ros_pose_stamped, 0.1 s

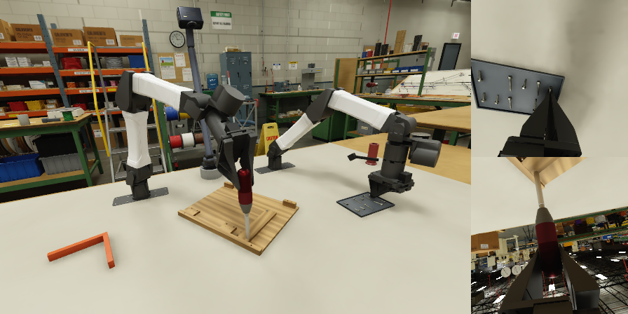R 468 -40 934, 83 11 -54, -12 99 2, 35. L 456 444 775, 0 0 -100, 0 100 0, 1. Camera 891 -222 1161, -88 34 -33, 38 93 -5
right_pose: {position: {x: 0.4678, y: -0.0400, z: 0.9338}, orientation: {x: -0.048, y: 0.876, z: 0.039, w: 0.477}}
right_gripper: {position: 0.0349}
left_pose: {position: {x: 0.4559, y: 0.4437, z: 0.7751}, orientation: {x: -0.001, y: -1.000, z: -0.002, w: 0.001}}
left_gripper: {position: 0.0014}

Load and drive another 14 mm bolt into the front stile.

right_pose: {position: {x: 0.4678, y: -0.0399, z: 0.9333}, orientation: {x: -0.049, y: 0.876, z: 0.039, w: 0.478}}
right_gripper: {position: 0.0249}
left_pose: {position: {x: 0.4559, y: 0.4435, z: 0.7751}, orientation: {x: -0.001, y: -1.000, z: -0.002, w: 0.001}}
left_gripper: {position: 0.0000}
